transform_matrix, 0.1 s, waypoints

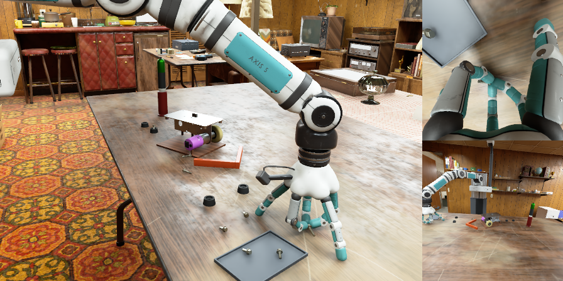R 675 -339 4, 0 0 -100, 95 30 0, 2, tips 0 -10 132, 100 -32 140, 4 3 132, -8 10 133, -99 -32 139. Base. Camera 230 -858 437, 38 86 -35, 92 -40 0
matrix: -0.301 0.954 -0.004 0.675 0.954 0.301 -0.001 -0.339 0.000 -0.004 -1.000 0.004; gripper: 0.002; thumb: 0.000 -0.010 0.132; index: 0.100 -0.032 0.140; middle: 0.004 0.003 0.132; ring: -0.008 0.010 0.133; little: -0.099 -0.032 0.139
base: 0.000 0.000 0.000

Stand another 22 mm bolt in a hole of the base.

matrix: -0.297 0.955 -0.001 0.675 0.955 0.297 0.000 -0.338 0.000 -0.001 -1.000 0.000; gripper: 0.001; thumb: 0.000 -0.008 0.131; index: 0.097 -0.031 0.141; middle: 0.003 0.003 0.131; ring: -0.006 0.007 0.131; little: -0.096 -0.031 0.141
